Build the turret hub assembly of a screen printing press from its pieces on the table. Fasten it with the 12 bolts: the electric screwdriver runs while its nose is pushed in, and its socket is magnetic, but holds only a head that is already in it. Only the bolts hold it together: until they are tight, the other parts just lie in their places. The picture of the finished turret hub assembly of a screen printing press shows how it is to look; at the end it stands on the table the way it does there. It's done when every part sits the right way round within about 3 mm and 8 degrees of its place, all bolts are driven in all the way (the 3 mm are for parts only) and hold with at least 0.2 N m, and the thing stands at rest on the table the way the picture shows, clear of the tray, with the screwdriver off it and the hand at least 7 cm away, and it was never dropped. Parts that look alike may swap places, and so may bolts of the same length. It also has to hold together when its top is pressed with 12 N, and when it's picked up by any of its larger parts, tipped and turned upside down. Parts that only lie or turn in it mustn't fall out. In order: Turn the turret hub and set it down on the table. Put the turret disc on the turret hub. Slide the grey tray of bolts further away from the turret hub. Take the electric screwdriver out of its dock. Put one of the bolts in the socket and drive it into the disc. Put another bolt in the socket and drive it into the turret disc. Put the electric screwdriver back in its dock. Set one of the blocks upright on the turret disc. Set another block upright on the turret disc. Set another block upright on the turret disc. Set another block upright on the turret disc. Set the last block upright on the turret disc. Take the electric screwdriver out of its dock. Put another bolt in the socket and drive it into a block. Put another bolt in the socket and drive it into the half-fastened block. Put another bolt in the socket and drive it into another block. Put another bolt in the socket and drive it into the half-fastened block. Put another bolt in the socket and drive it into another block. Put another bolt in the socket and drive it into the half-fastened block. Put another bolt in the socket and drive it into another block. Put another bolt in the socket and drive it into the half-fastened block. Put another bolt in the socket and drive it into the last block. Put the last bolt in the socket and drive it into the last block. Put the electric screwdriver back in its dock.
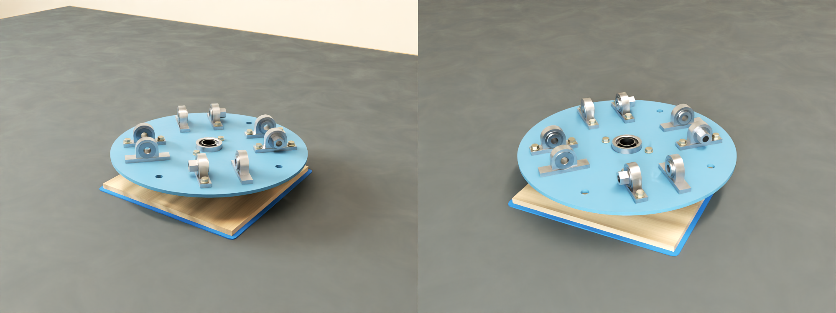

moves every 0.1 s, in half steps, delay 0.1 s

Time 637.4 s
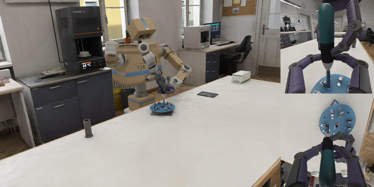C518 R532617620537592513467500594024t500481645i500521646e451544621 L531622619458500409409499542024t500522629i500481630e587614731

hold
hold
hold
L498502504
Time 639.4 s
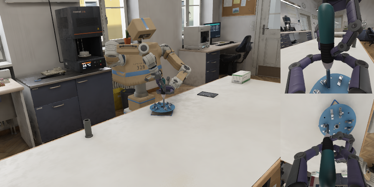C518 R532618620537592513467500594024t500481645i500521646e451545621 L530623619458500409409499542024t500522629i500481630e586614731

R500500503
L501502504
R500502503
hold
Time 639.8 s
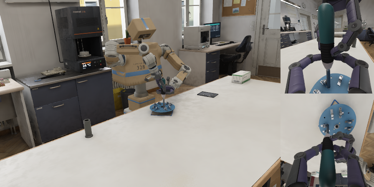C518 R532618620537592513467500594024t500481645i500521645e451545621 L531623619458500409409499542024t500522629i500481630e586614731

Lt500483490i500525485
hold
R500498503 Lt500488493i500520489
Lt500496498i500508497
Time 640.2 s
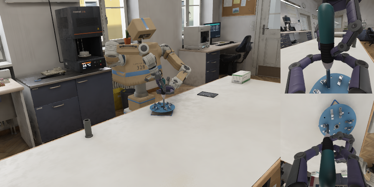C518 R532618620537592513467500594024t500481645i500521645e451545621 L531624619458500409409499542024t500522629i500481630e586614731

Lt500501500i500499500
R500500503 L498502504t500503500i500498500
Lt500505501i500496500
L500498503t500510501i500491500
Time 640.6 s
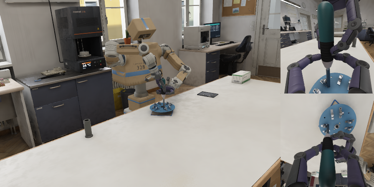C518 R532618620537592513467500594024t500481645i500521645e451545621 L530624619459500409409499541030t500524629i500478631e586614731

Lt500506501i500490500
Li500494500
Li500498500
R498498504 Li500501500
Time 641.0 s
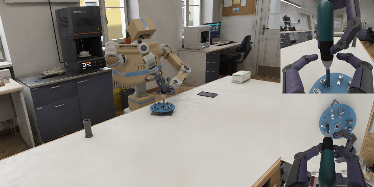C518 R532618620537592513467500594024t500481645i500521645e451545621 L530624619458500409409499542046t500531631i500469631e586614731

R500494506
R500492506
R501490504
R501490504
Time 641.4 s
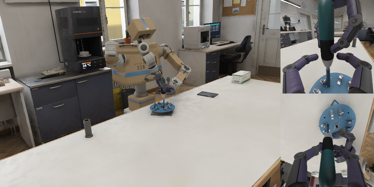C518 R532617620536592513467500594024t500481645i500521646e451544621 L530624619458500409409499542045t500531631i500470631e586614731

R501490504
hold
hold
hold
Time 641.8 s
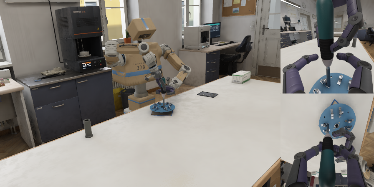C518 R532617620537592513467500594024t500481645i500521646e452544621 L530624619458500409409499542045t500531631i500470631e586614731

hold
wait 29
L506498519
L515500540i500503500
L532502561502502493500t500490500i500512500
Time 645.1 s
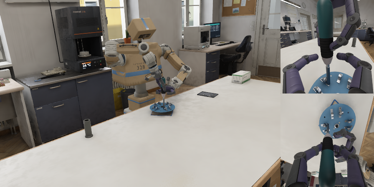C518 R532617620537592513467500594024t500481645i500521646e452544621 L531624621459500409409499541045t500531631i500470631e587615732

L547504574503502483500i500512500e566482553
L561506572505504468500t500488500i500512500
L572508566508506449500t500491499i500505499
L578510561511508438500i500505500
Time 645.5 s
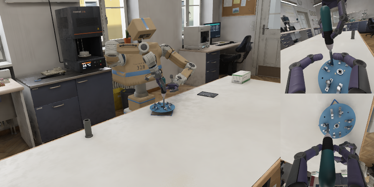C518 R532617620537592513467500594024t500481645i500521646e452544621 L542626635458511410411513543020t500519631i500483631e600611743

L580510557512512437500t500494500i500505500e565408538
L581510558514516438500t500503499i500507498
L584508558514518438500t500496496i500516492
L581510558515520440500t500489492i500522486
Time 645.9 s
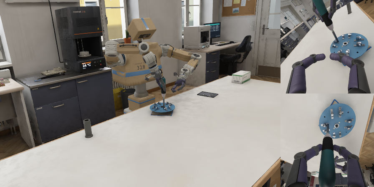C518 R532617620537592513467500594024t500481645i500521646e451544621 L559630648462537415429547553010t500515630i500489630e614594753

L578512558516524441500e523418525
L578512561518528443500t500501503i500490506
L580510560519530444500
L580510560522534447500t500502503
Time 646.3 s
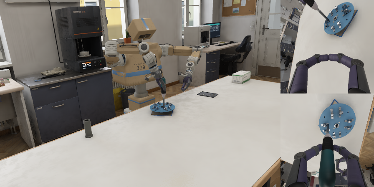C518 R532617620536592513467500594024t500481645i500521646e451544621 L576634661469561427465564568000t500511628i500495627e620578761

L580512557522536450500
L581514555523538451500e496446496
L583514554524540453500
L583512554524542456500
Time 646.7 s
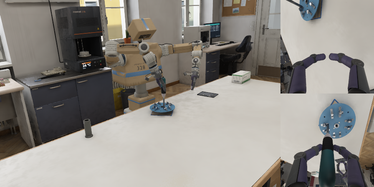C518 R532617620536592513467500594024t500481645i500521646e451544621 L594638674477580445508558581007t500512630i500489631e620567764

L580512554526544460500
L580512557527546461500e486458467
L581512555530548464500
L581510555531548466500
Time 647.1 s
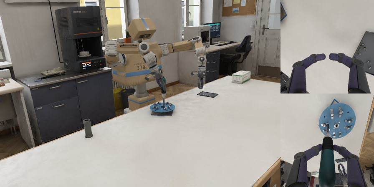C518 R533616620537592513467500594024t500481645i500521646e452544621 L612642686488593466549535580007t500512630i500488631e619558762

L580512560532548470500
L572510554529546476500e485498457
L565510549529542478500e486512456
L551516540525534483500
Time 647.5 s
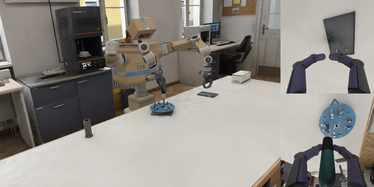C518 R532617620536592513467500594024t500481645i500521646e452544621 L629645699499599490578507562007t500512630i500488631e616554755

L540524531520528487500
L523530519513518491500e495530472
L508532509
L501528504
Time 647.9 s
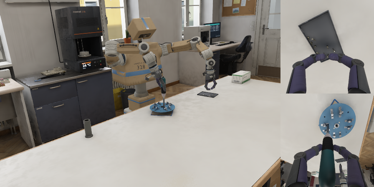C518 R532616620537592513467500594024t500481645i500521646e451543621 L637651704506600502588494547007t500512630i500488631e615558749

L500518503
L499508501
L499502501
hold
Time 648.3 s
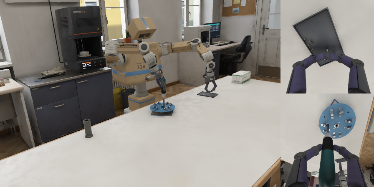C518 R532617620536592513467500594024t500481645i500521646e451543621 L637655705506600502588494547007t500512630i500488631e615562748

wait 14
L497498503500498500500
L498502504499488501500
L498506504498476504500
L500508503497468506500
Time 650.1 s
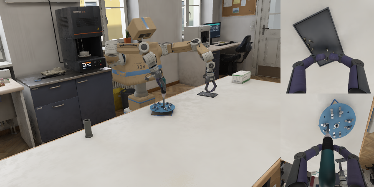C518 R532617620536592513467500594024t500481645i500521646e451543621 L637656705506600502586494551007t500512630i500488631e615562748

L499508501496468504500
L498508504497468503500
L500508506497470503500
L500508506497476503500
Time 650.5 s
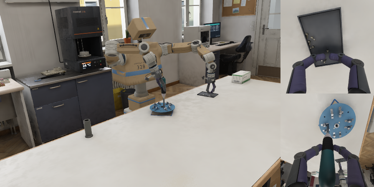C518 R532617620536592513467500594024t500481645i500521646e451543621 L637658705502600501572498570007t500512630i500488631e616565749

L498508504497482503500
L497506503
L497506503500496500500
L499506501
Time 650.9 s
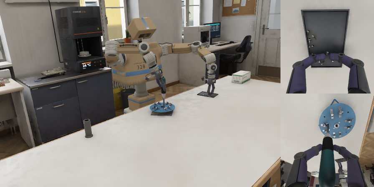C518 R532617620536592513467500594024t500481645i500521646e451543621 L637661705500600499562500579007t500512630i500488631e616568750

Rt500528486 L499504501
hold
L497498503
hold
hold
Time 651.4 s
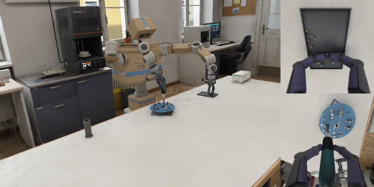C518 R532617620536592513467500594024t500481645i500521646e451543621 L637662705500600500561500579007t500512630i500489630e616569749

hold
hold
L497498500
L499498499499500501500
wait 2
Lt500498501i500501501
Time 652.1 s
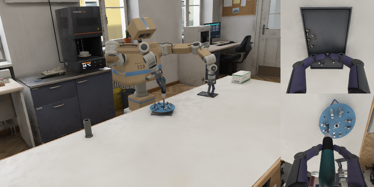C518 R532617620536592513467500594024t500481645i500521646e452543621 L637662705500600499561501579007t500512630i500489630e616569749

Lt500494500i500505500
hold
Lt500496500i500505500
Lt500501500i500501500
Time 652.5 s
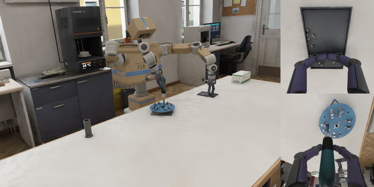C518 R532617620536592513467500594024t500481645i500521646e452543621 L637662705500600499561501579000t500507630i500492630e616569749

Lt500499499i500504498
Lt500498498i500504497
Li500504497
L497494503
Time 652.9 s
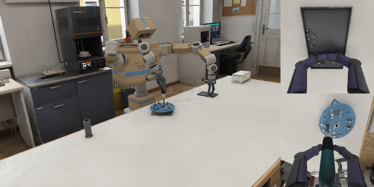C518 R532617620536592513467500594024t500481645i500521646e452543621 L637662705500600499561501579000t500507629i500493630e616569749

L499490501
L499488501i500504498
L497484503
L497480503
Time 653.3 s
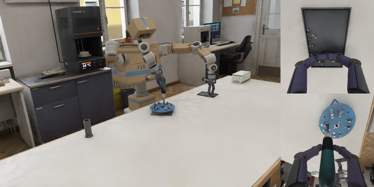C518 R532617620536592513467500594024t500481645i500521646e451543621 L637661705500600499561501579000t500507629i500493630e616568749

L497484503
hold
hold
hold
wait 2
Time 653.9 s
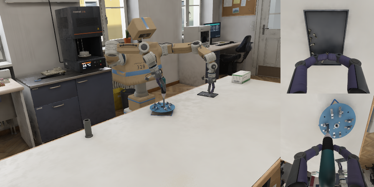C518 R532617620536592513467500594024t500481645i500521646e451543621 L637659705500600499561501579000t500507629i500493630e616567750

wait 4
R497494503 L496492501
R497492503 L497488500
R497484500 L494480500497498500500
R499478501 L489474497496494501500
R500468506 L483474494491488502500
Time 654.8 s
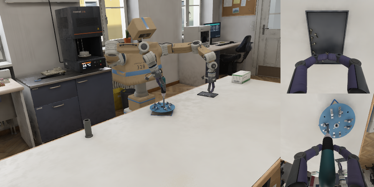C518 R532615620536592513467500594024t500481645i500521646e451543621 L637657704500600498561502580000t500507629i500493630e616566750

R501456507 L478476491488482505500
R507452513 L474484489486480508500
R515450519 L469490487483476508500
R526458528 L468494486481476509500
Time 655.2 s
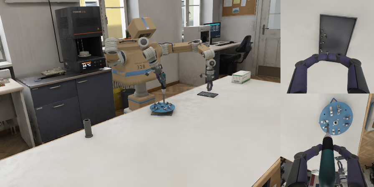C518 R533608621537592513467500594024t500481645i500521646e452539623 L633652702497599490551510586000t500507629i500493630e618564756

R534466537 L468492483481476509500
R541478544 L468492483481476509500
R545484548 L468492483481474512500e506510530
R545488548 L467490485482476513500
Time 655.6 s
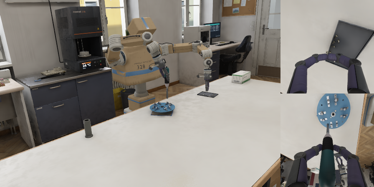C518 R541601629536592513467500594024t500481645i500521646e459535627 L626651697494597476533525591000t500507629i500493630e621567764

R545488548501500499500 L467488485482476513500
R545490548 L468492486482476513500
R545486551 L467490485482478513500
R541486550 L465490483482478513500
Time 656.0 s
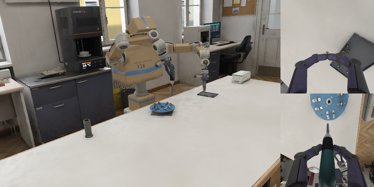C518 R551599639536592514467499594024t500481645i500521646e469533631 L619650693491592462513539591000t500507629i500494630e622570771

R539486545 L465492483482478516500
R534488540 L465492483482478516500
R527490532 L467492482482478516500
R520490525 L464492482484480518500
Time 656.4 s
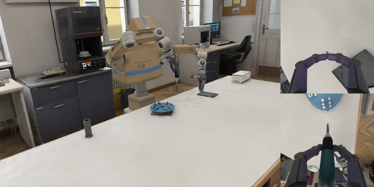C518 R560597649536592514467499594024t500481645i500521646e478532638 L612649689488585449493550586000t500507629i500494630e622574777

R513492518 L465490483484480521500
R507494510 L465492483484480521500
R503494506 L465492483484480521500
L465492483484482521500
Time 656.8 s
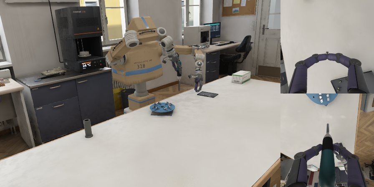C518 R565596653536592514467499594024t500481645i500521646e482532641 L605647685486577438472557577000t500507629i500494630e621578781

L467492482484484521500
L467494482484484521500e500518506
Re502502509 L465494483485484522500
R496496501 L467490485485484522500
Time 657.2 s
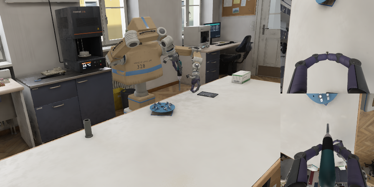C518 R565596653537592514467499594024t500481645i500521646e483532642 L598646680483567427453560565000t500507629i500494630e621583783

L467490482484484523500
L464494482485486525500
L467492482485486525500
L467492482485486525500
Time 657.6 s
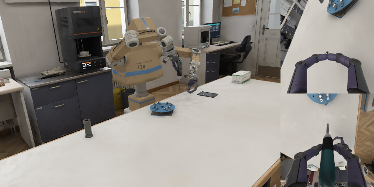C518 R565596653537592514467499594024t500481645i500521646e482532642 L590644675481554418434555551000t500507629i500494630e619589784

L465492483485488525500
L465492483483490526500
L465492483483490526500
L467494482486490526500
